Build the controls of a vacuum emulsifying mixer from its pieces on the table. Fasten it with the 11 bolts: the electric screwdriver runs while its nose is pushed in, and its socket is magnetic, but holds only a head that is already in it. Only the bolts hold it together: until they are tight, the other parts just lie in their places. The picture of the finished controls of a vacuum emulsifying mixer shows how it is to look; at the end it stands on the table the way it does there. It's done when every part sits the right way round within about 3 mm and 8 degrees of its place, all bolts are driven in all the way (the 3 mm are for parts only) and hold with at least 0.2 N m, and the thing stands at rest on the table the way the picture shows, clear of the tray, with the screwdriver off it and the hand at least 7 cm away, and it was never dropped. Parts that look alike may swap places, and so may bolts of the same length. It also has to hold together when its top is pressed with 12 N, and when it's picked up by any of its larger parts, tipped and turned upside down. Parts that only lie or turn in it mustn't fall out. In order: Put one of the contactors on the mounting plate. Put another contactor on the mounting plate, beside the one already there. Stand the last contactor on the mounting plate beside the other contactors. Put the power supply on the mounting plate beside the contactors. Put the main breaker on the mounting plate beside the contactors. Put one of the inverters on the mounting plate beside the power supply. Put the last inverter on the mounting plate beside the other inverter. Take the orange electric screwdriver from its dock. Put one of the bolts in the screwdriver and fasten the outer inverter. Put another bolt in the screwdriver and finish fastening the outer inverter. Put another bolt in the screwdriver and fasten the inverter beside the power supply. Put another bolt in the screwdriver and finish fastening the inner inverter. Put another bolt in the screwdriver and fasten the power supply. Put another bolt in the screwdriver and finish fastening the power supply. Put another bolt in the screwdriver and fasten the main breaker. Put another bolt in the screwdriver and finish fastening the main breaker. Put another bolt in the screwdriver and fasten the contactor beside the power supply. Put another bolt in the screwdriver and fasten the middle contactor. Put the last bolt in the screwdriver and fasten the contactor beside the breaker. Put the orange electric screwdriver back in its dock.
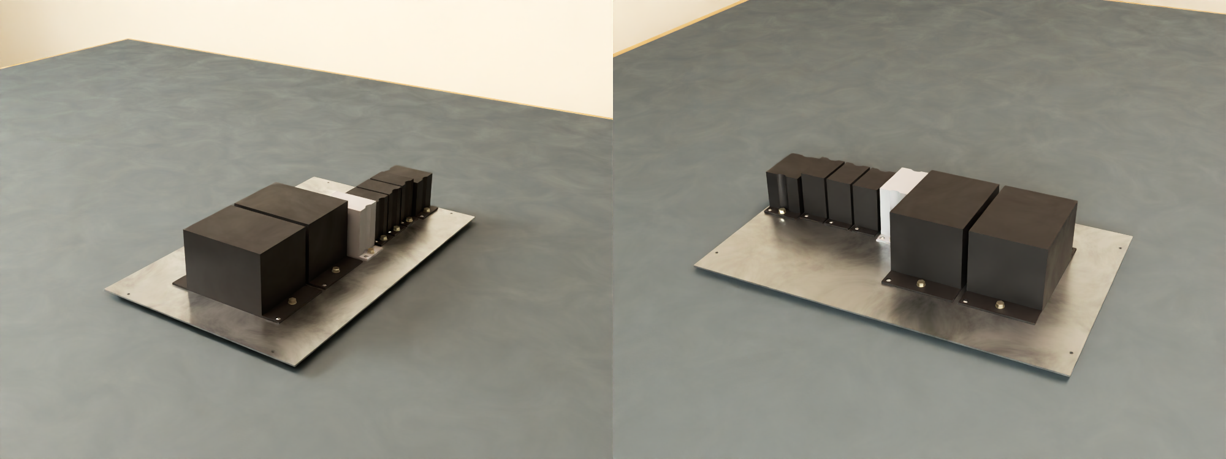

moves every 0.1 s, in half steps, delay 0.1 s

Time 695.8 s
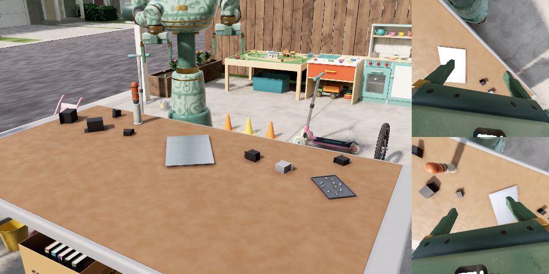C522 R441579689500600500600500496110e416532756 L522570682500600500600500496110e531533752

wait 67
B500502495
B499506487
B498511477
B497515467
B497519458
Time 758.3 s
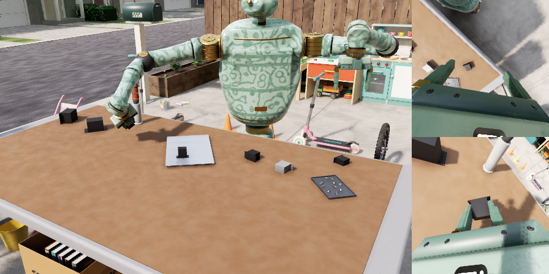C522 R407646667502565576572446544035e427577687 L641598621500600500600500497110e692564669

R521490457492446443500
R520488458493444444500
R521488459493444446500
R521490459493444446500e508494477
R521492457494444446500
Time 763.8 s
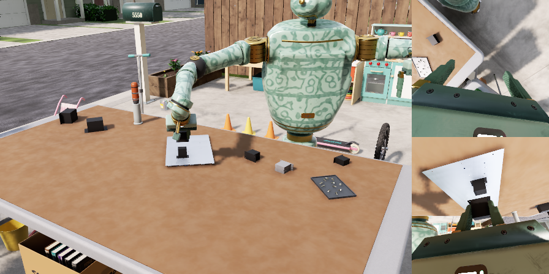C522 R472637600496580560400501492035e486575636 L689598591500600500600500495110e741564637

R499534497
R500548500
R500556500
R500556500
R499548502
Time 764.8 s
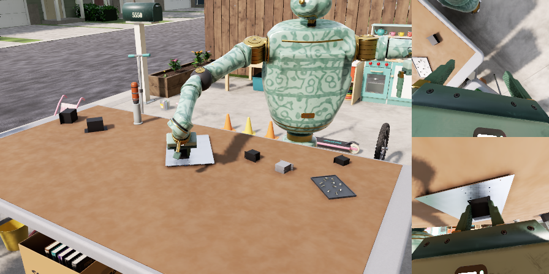C522 R472655599496580560400500492035e492586632 L689598591500600500600500495110e741564637

hold
hold
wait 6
R499502502
R497504505
R497506505
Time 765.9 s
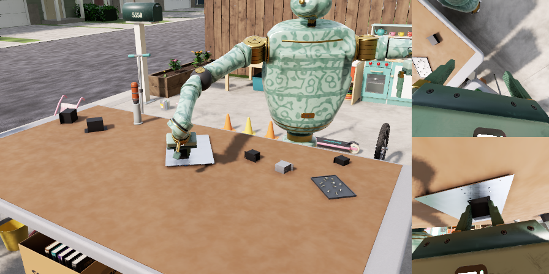C522 R472655599496580560400500492035e492586632 L689598591500600500600500495110e741564637

R498508504
R499508502
R500506500
R500504500
R500504500
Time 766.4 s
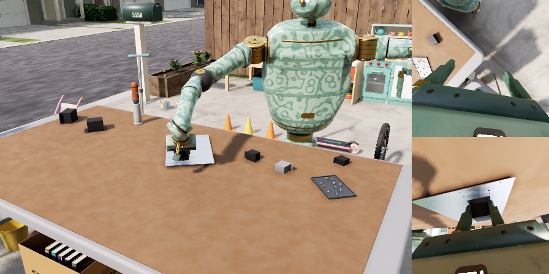C522 R472657600496580560400501492035e492587632 L689598591500600500600500495110e741564637

hold
R500502500
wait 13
R500500500
R500498500500500500515
hold
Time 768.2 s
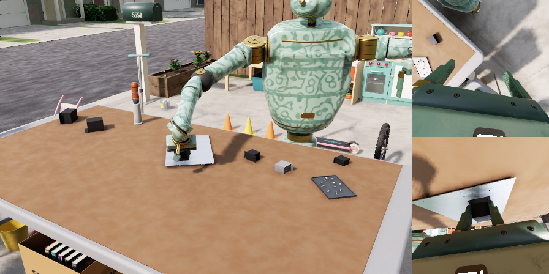C522 R472657600495580560400500492035e493588632 L689598591500600500600500495110e741564637

hold
hold
hold
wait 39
L499500502500502500492
R501496498 L496504500502508501500
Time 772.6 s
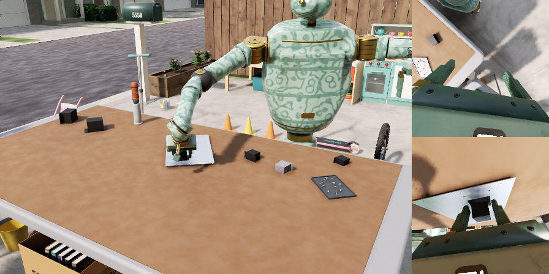C522 R472657600495580560400500492050e493587632 L689598591500600500600500495109e741564637

R500490496 L487512498503516504491
R501482489 L473524496506532505500
R501474483 L462536495509548509492
R506470478498500499500 L449546496512562512500
R508466477496500500500 L443552495510572516492
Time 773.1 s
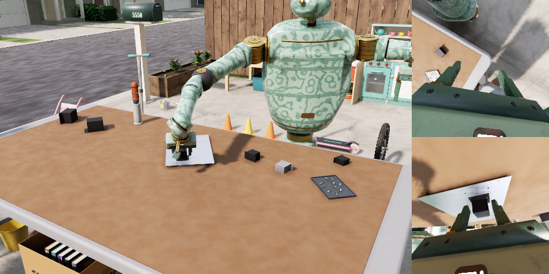C522 R472653597496580560400500492050e493586630 L683604590496600506595506468085e738567633

R515468483491500500500 L440556496508576520500
R522470491485500499500 L440556496509576522491
R533474500479500497500 L440556496508576526500e458568467
R541476506475500497500 L438556495505576527492
R552474507470500497500 L436558496502574528500
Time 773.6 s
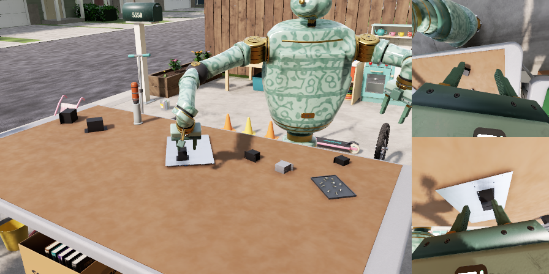C522 R478645594496587549400500492050e488581635 L667619588486597521550526417060e729580623

R558468508464502496500 L434556495501574531500
R562466509462502495500 L436554494502572534500e440576483
R563466512462500495500 L437554492501572536500
R559470510464500496500 L437554492497570539500e436562490
R551472509469500496500 L436552494495570539500
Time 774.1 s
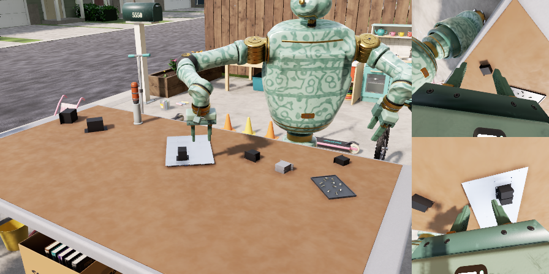C522 R493637596498598519400499492050e477575654 L650633586476590536480532407060e714599617

R543476507476500495500 L436554494493568543500e433552497
R533484505482500496500 L438556495493566543500
R523490502486500498500 L445550494492556540500e436540499
R514494502492500498500 L453540496493548534500
R505496503496500498500 L469526496492532525500e464514496
